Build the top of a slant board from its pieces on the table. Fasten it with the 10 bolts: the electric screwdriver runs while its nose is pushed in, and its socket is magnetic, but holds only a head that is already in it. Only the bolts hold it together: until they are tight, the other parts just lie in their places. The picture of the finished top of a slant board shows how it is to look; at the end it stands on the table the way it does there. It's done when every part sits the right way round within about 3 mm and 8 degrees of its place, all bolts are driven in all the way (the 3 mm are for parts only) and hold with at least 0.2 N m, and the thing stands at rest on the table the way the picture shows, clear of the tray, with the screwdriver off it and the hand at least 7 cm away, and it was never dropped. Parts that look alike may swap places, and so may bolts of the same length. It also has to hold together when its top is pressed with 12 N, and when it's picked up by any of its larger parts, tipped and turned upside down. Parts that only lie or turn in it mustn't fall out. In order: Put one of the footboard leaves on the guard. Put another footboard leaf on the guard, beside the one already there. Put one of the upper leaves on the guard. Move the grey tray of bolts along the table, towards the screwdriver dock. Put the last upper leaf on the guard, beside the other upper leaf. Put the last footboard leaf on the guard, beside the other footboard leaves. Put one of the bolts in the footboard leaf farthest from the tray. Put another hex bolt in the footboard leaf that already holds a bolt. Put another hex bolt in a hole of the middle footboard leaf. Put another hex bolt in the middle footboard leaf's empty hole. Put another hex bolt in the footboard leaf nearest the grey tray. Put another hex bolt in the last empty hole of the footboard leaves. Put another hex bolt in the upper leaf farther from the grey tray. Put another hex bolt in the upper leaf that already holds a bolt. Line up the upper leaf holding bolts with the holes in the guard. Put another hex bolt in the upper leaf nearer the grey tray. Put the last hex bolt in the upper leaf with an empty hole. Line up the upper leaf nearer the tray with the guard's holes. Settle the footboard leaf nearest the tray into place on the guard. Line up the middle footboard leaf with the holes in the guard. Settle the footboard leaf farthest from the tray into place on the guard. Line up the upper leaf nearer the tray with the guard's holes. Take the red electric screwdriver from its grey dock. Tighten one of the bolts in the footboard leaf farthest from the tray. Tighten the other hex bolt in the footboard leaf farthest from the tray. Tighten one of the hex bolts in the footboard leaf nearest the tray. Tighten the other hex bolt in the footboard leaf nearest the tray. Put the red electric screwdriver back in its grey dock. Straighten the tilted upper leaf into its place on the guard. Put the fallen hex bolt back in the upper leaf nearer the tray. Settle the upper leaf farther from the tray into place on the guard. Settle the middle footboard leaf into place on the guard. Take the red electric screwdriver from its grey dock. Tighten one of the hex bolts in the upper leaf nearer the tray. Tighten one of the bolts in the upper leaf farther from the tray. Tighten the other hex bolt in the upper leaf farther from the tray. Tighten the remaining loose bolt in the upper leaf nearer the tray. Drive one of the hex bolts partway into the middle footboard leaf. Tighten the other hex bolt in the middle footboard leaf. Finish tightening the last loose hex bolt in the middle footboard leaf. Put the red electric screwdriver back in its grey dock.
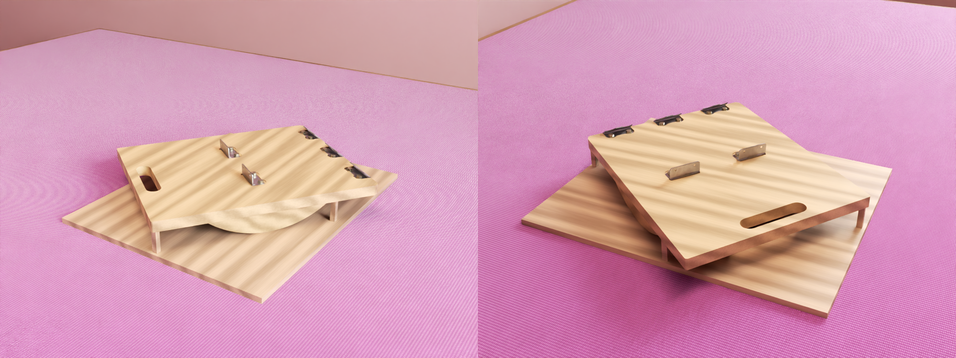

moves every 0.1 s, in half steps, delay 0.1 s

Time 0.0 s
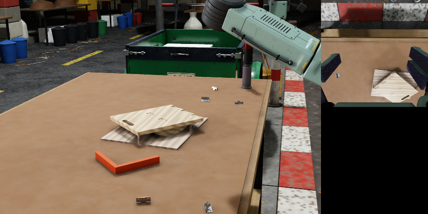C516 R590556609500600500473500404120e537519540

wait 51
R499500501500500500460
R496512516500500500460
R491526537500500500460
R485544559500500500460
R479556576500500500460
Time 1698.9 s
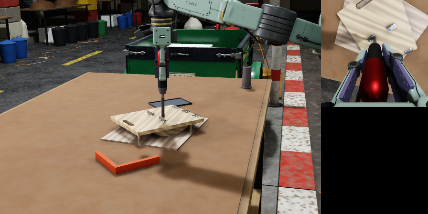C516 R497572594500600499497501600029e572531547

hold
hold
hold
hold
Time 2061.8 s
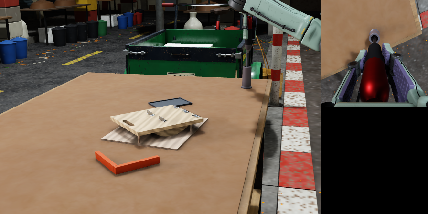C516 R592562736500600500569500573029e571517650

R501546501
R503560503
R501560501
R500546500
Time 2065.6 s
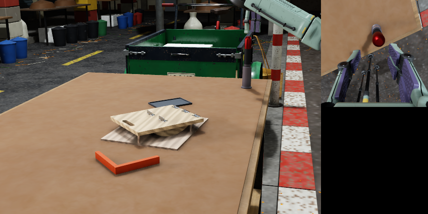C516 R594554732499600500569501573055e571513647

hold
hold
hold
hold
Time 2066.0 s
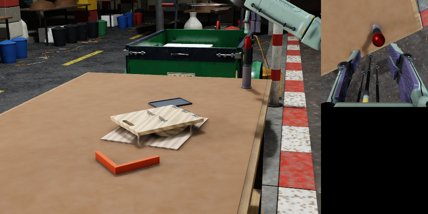C516 R594554732499600500569501573055e571513647

hold
hold
hold
hold
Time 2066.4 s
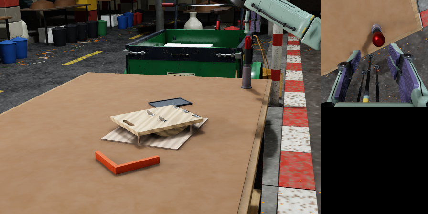C516 R594554732499600500569501573055e571513647

done
